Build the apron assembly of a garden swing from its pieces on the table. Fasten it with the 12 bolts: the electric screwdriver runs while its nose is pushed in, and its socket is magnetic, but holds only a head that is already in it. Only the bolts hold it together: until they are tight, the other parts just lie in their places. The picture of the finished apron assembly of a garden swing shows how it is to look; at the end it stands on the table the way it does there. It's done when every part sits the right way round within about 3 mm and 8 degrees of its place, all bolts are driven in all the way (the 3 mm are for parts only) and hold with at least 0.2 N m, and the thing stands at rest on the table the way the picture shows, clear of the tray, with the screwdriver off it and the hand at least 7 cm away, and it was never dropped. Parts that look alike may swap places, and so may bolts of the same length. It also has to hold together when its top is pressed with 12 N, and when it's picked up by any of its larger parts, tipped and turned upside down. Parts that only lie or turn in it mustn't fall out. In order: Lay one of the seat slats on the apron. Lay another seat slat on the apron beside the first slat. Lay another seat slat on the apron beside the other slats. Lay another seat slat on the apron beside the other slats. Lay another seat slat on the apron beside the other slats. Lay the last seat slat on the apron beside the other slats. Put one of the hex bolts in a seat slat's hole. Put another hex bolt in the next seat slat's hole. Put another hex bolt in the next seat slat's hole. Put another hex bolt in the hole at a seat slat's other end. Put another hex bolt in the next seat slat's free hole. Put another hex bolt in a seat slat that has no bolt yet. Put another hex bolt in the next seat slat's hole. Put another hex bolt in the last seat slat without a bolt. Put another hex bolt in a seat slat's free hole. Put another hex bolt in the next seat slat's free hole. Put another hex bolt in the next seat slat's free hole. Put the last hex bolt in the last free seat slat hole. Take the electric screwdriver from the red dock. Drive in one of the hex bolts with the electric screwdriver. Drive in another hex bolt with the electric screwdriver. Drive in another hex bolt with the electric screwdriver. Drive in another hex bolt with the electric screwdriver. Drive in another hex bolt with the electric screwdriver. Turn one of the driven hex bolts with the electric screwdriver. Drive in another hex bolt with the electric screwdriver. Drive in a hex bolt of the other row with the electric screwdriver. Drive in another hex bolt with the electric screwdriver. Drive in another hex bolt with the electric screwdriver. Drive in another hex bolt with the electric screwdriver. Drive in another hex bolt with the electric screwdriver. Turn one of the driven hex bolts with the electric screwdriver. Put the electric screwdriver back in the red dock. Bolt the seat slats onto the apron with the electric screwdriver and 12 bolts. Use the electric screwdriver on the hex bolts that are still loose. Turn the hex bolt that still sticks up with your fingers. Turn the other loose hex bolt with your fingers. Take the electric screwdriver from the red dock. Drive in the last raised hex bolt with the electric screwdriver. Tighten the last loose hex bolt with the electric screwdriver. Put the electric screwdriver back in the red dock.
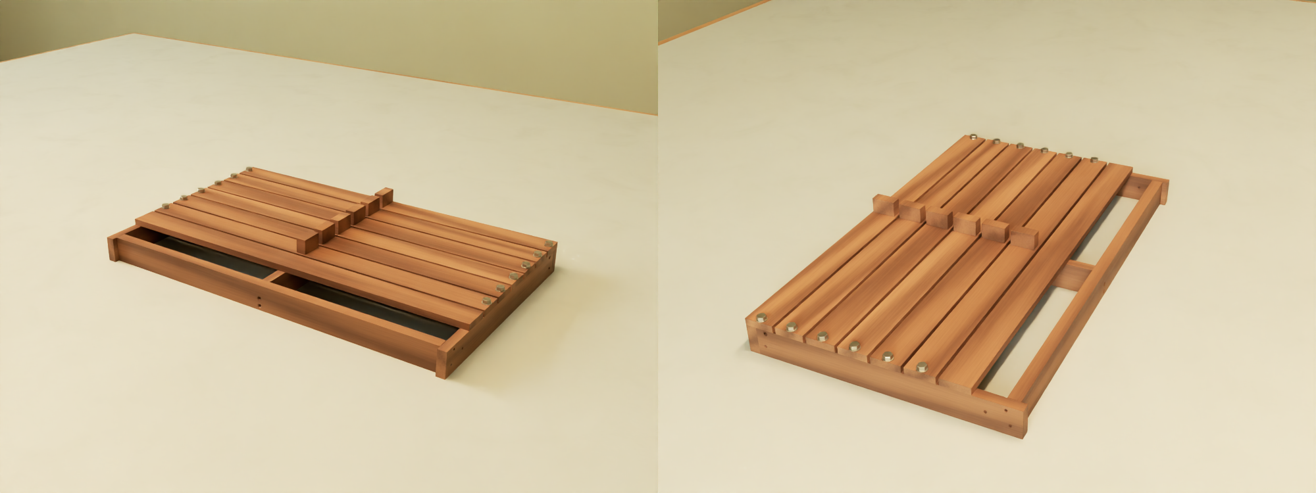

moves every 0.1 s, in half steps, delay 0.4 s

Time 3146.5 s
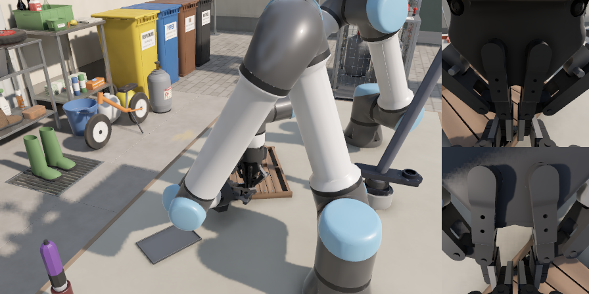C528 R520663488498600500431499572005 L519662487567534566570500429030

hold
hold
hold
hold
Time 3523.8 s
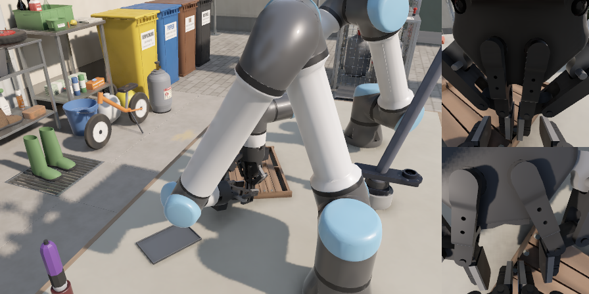C528 R520663489498600500442498582005 L519662488570534563567500426040

hold
hold
hold
hold
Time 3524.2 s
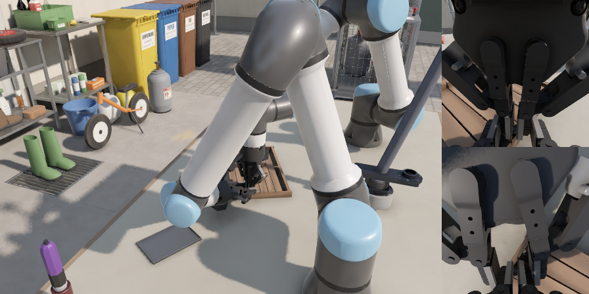C528 R520663489498600500442499582005 L519662488570534563567500426032

hold
hold
hold
hold
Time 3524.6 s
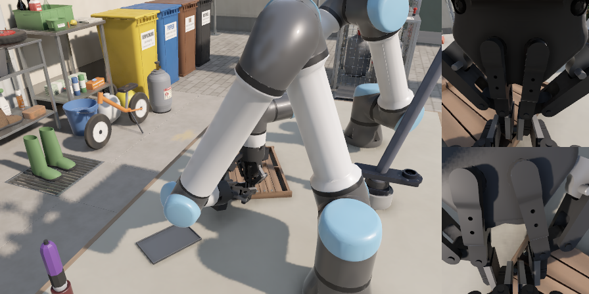C528 R520663489498600500442499582005 L519662488570534563567500426032

hold
hold
hold
hold
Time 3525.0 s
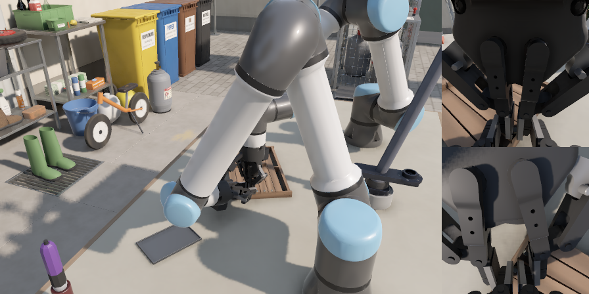C528 R520663489498600500442499582005 L519662488570534563567500426032

hold
hold
hold
hold
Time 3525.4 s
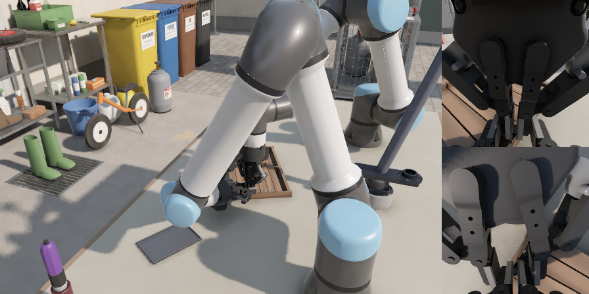C528 R520663489498600500442499582005 L519662488570534563567500426032

hold
hold
hold
hold
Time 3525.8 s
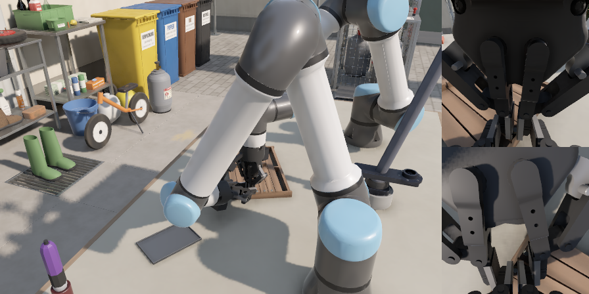C528 R520663489498600500442499582005 L519662488570534563567500426032

hold
hold
hold
hold
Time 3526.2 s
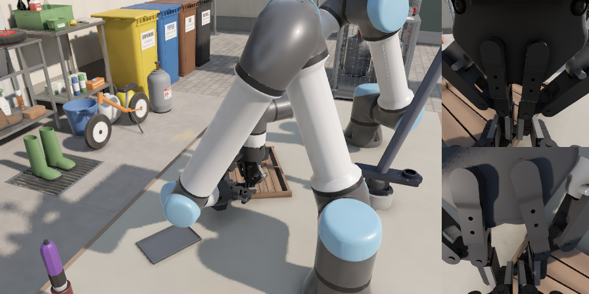C528 R520663489498600500442499582005 L519662488570534563567500426032

hold
hold
hold
hold
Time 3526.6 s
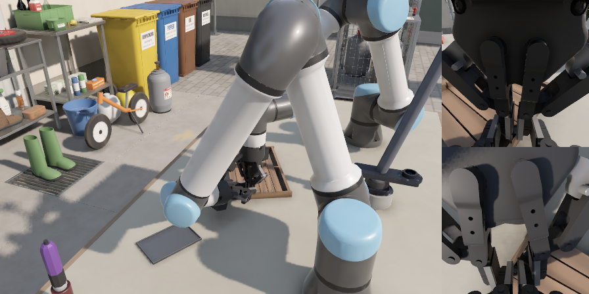C528 R520663489498600500442499582005 L519662488570534563567500426032

hold
hold
hold
hold
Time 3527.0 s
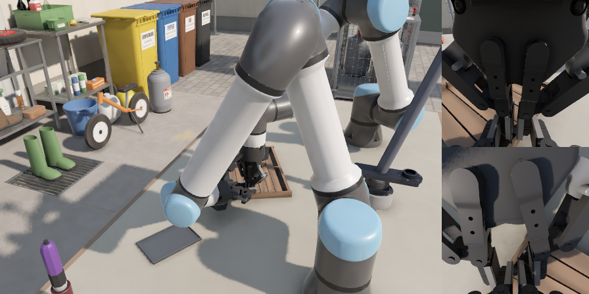C528 R520663489498600500442499581005 L519662488570534563567500426032

hold
hold
hold
hold
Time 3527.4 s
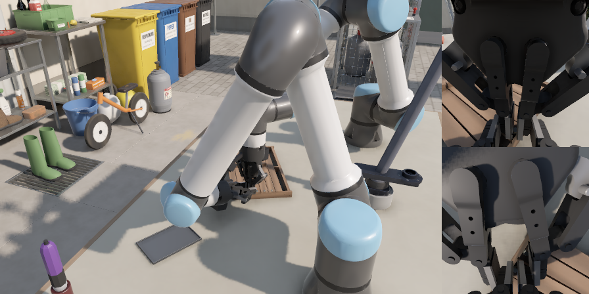C528 R520663489498600500442499581005 L519662488570534563567500426032

hold
hold
hold
hold
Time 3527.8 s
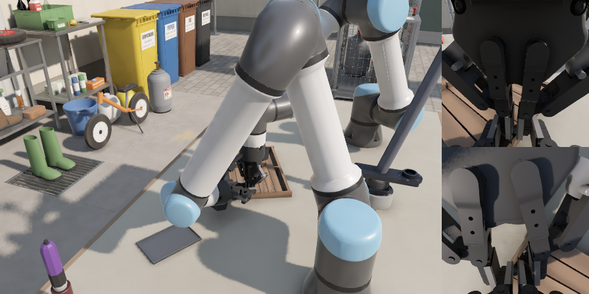C528 R520663489498600500442499581005 L519662488570534563567500425032

hold
hold
hold
hold
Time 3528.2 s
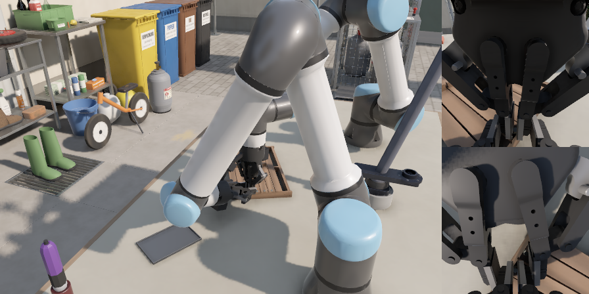C528 R520663489498600500442499581005 L519662488570534563567500425031

hold
hold
hold
hold
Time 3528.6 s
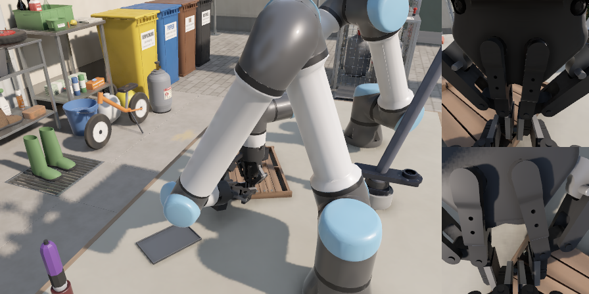C528 R520663489498600500442499581005 L519662488570534563567500425031

hold
hold
hold
hold
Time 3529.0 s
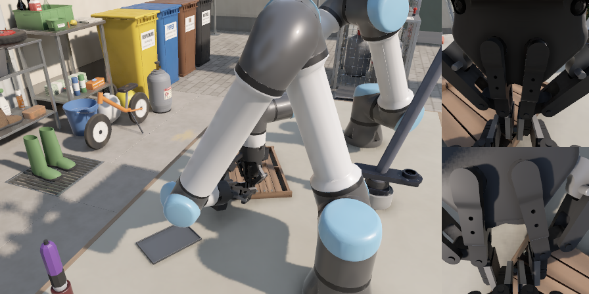C528 R520663489498600500442499581005 L519662488570534563567500425031

hold
hold
hold
hold
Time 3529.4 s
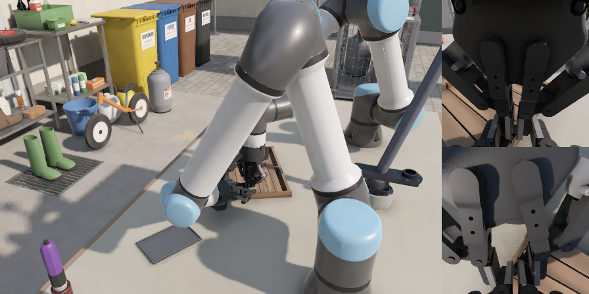C528 R520663489498600500442499581005 L519662488570534563567500425031

hold
hold
hold
hold
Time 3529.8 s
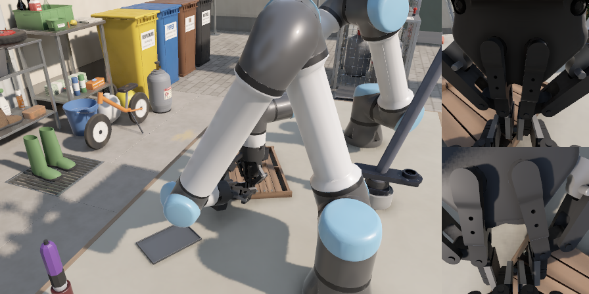C528 R520663489498600500442499581005 L519662488570534563567500425031

hold
hold
hold
hold
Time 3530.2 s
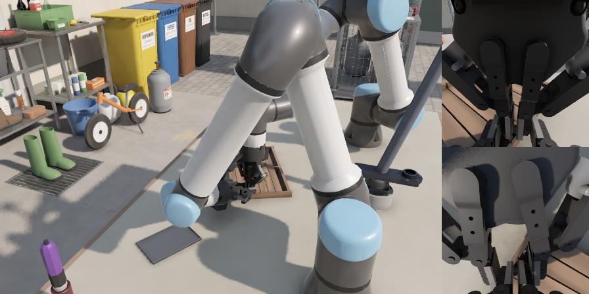C528 R520663489498600500442499581005 L519662488570534563567500425031

hold
hold
hold
hold
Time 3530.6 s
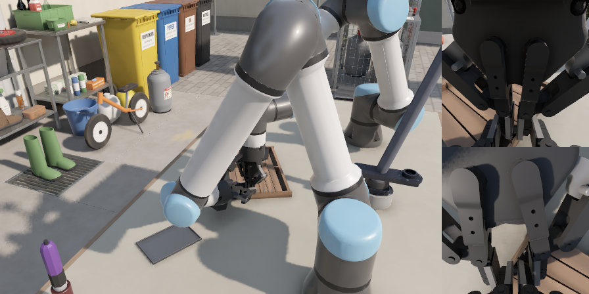C528 R520663489498600500442499581005 L519662488570534563567500425031

hold
hold
hold
hold
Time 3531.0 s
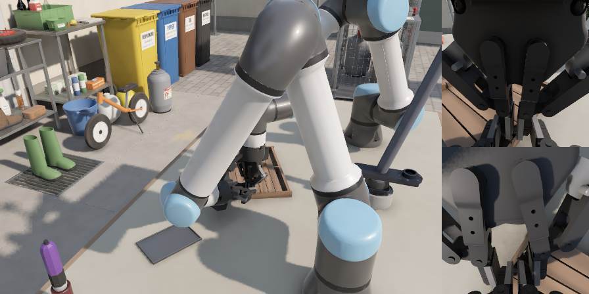C528 R520663489498600500442499581005 L519662488570534563567500425031

hold
hold
hold
hold
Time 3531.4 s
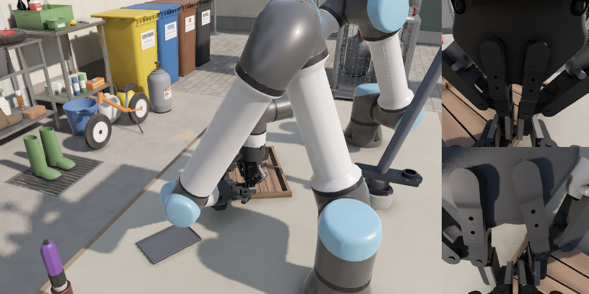C528 R520663489498600500442499581005 L519662488570534563567500425031

hold
hold
hold
hold
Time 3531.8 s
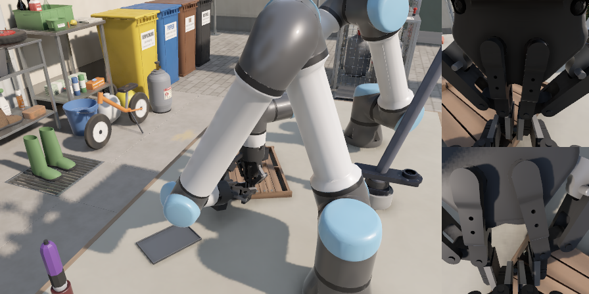C528 R520663489498600500442499581005 L519662488570534563567500425031

hold
hold
hold
hold
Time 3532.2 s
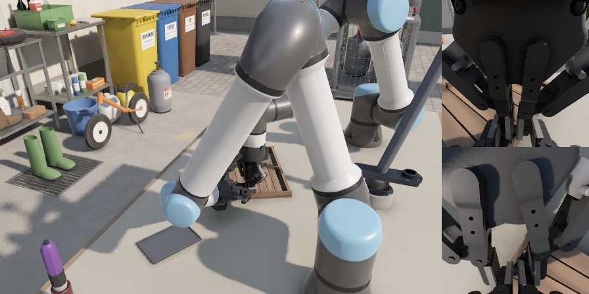C528 R520663489498600500442499581005 L519662488570534563567500425031

hold
hold
hold
hold
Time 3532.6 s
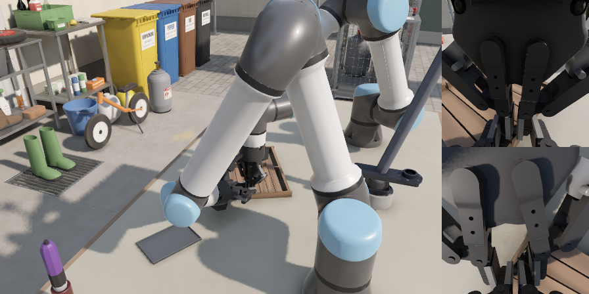C528 R520663489498600500442499581005 L519662488570534563567500425031

hold
hold
R509542504501498497500
R509542504501496497500
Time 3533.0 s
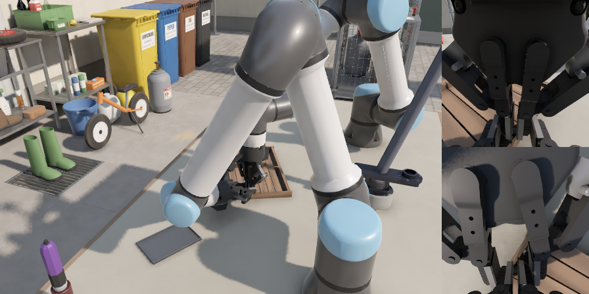C528 R520663489498600500442499581005 L519662488570534563567500425031

hold
R509540504501496497500
hold
hold
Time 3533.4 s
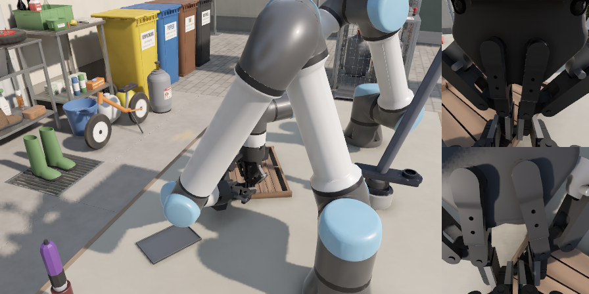C528 R520663489498600500442499581005 L519662488570534563567500426031

hold
hold
hold
hold
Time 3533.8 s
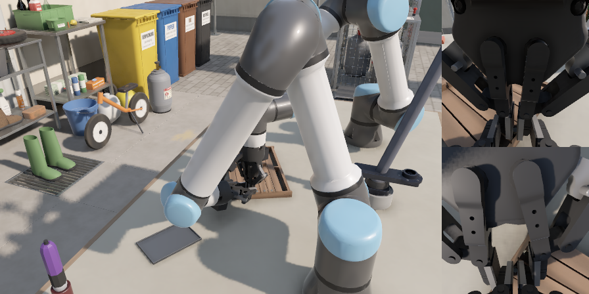C528 R520663489498600500441499581005 L519662488570534563567500426031

hold
hold
hold
hold
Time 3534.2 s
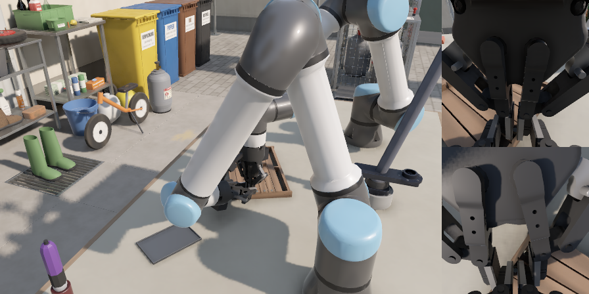C528 R521663489498600500441499580005 L519662488570534563567500426031

hold
hold
hold
hold
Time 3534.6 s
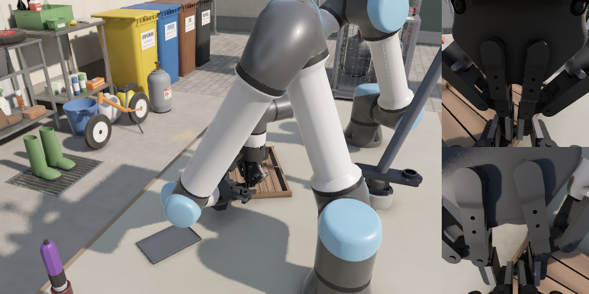C528 R521663489498600500440499580005 L519662488570534563567500426031

hold
hold
hold
hold
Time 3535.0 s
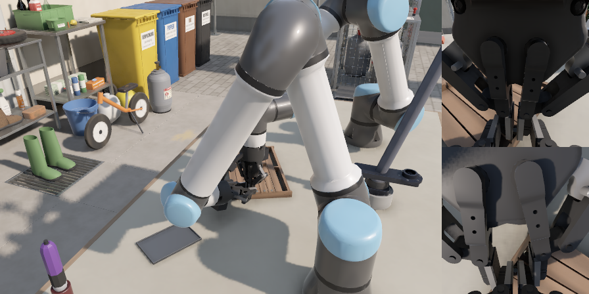C528 R521663489498600500440499580005 L519662488570534563567500426031

hold
hold
hold
R509540504500494496500
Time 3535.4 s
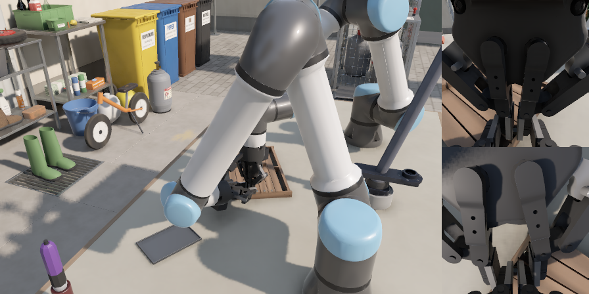C528 R521663489498600500440499580005 L519662488570534563567500426031

R509542504500492496500
R509542504501490497500
R509540504501490497500 L500500500500500500500
hold
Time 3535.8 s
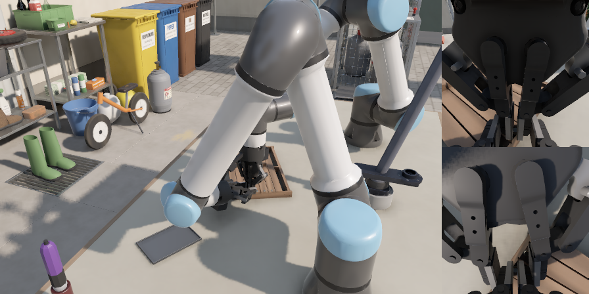C528 R521663489498600500440499580005 L519662488570534563567500426031

hold
hold
hold
hold
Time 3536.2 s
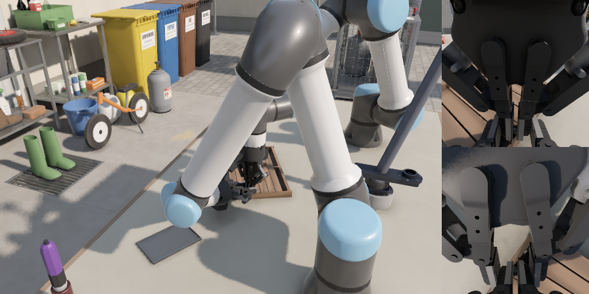C528 R521663489498600500437499578005 L519662488569534564568500426031

hold
hold
hold
hold
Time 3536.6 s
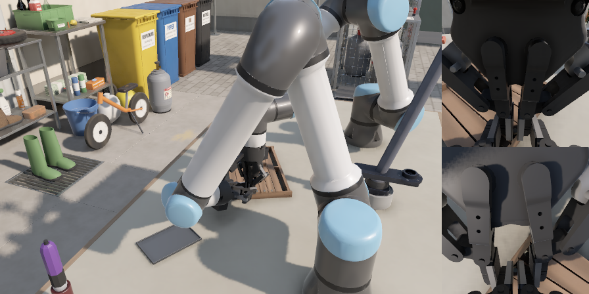C528 R521663489498600500437499577005 L519662488569534564568500426031

hold
hold
hold
hold
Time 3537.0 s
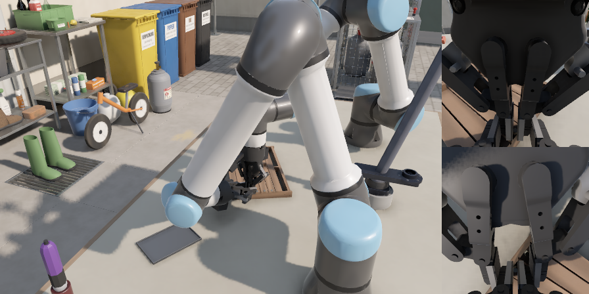C528 R521663489497600500436499577005 L519662488569534564568500426031

hold
hold
hold
hold
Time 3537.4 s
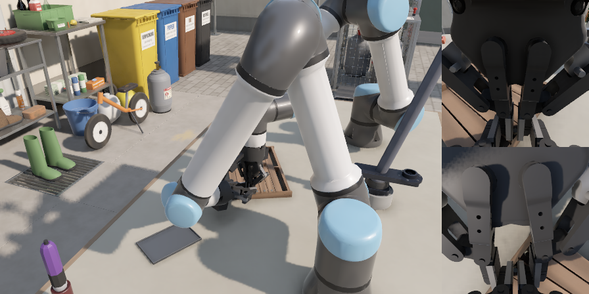C528 R521663489497600500436499577005 L519662488569534564568500426031

hold
hold
hold
R509542504500494496500
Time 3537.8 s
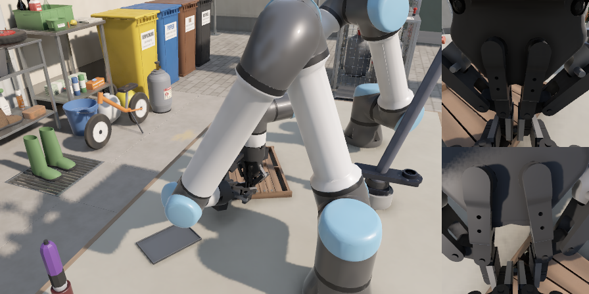C528 R521663489497600500436499577005 L519662488569534564568500426031

R509542504501486497500
R509542504501480497500
R509542504500478496500
R509542504501484497500
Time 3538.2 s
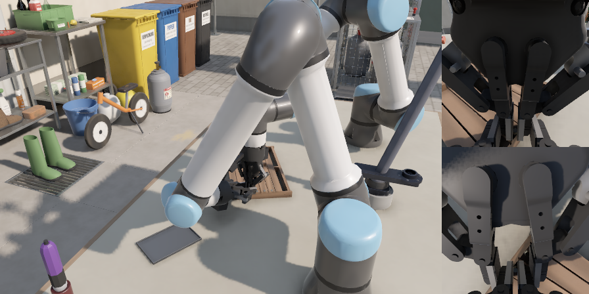C528 R521663489498600500436499577005 L519662488569534564568500426031

R509542504501490497500 L497500499
R509542504501492497500
hold
hold
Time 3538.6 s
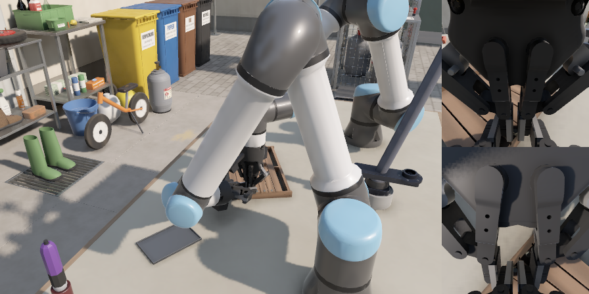C528 R521663489498600499429499570005 L519662488569534564568500427031

hold
hold
hold
hold
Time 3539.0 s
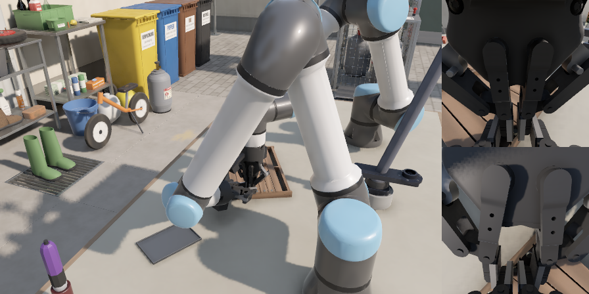C528 R521663489498600500428499569005 L519662488569534564568500427031

hold
hold
hold
hold
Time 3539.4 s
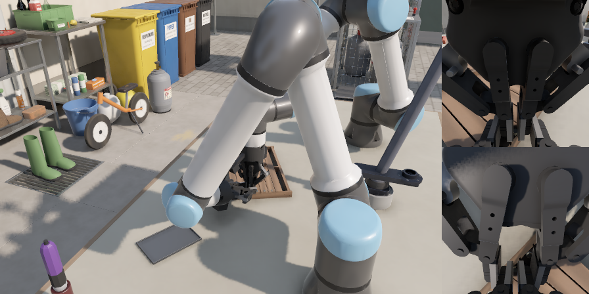C528 R521663489498600500428499569005 L519662488569534564568500427031

hold
hold
hold
hold
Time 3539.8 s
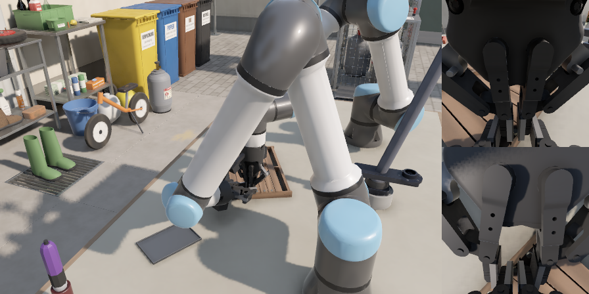C528 R521663489498600500428499569005 L519662488569534564568500427031

hold
hold
L497500499500496500500
L499500498500486500500
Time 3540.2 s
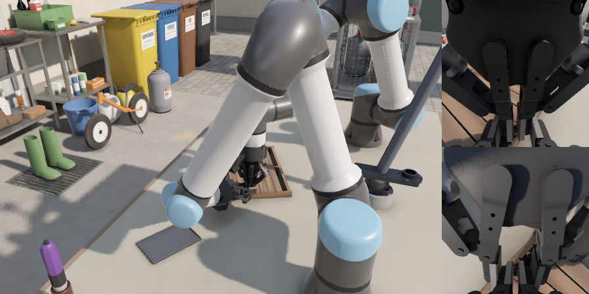C528 R521663489498600500427499569005 L519662488569534564568500427031

L499500498500476500500
L500500500500474500500
L500500500500482500500
hold
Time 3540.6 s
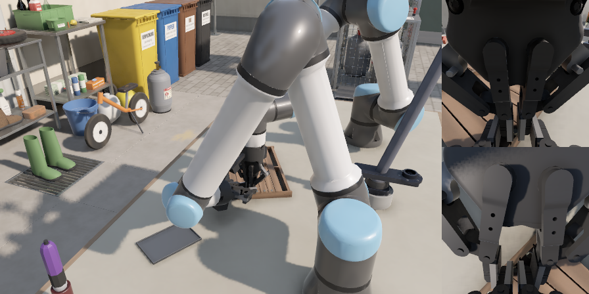C528 R521663489498600500427499568005 L519662488568534565569500428031

hold
hold
hold
hold
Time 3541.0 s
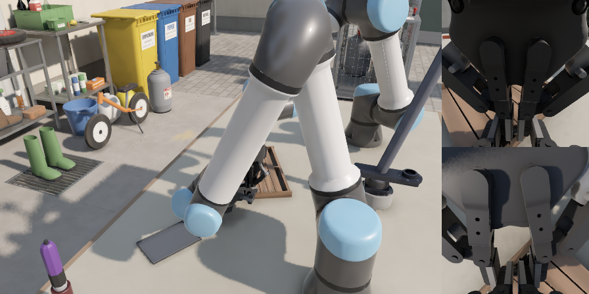C528 R521663489498600500426499567005 L520662488558534574578500438031

hold
hold
hold
hold
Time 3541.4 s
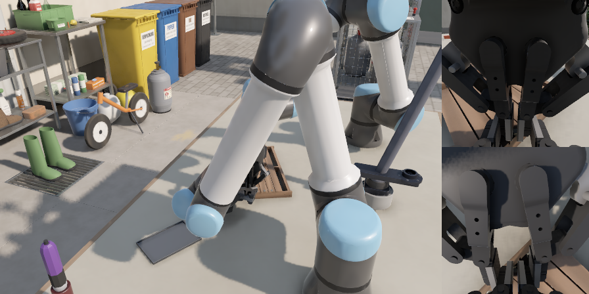C528 R521663489498600500426499567005 L520662488558534574578500438031

hold
R509542504501500497500
R509542504501498497500
R509542504501496497500
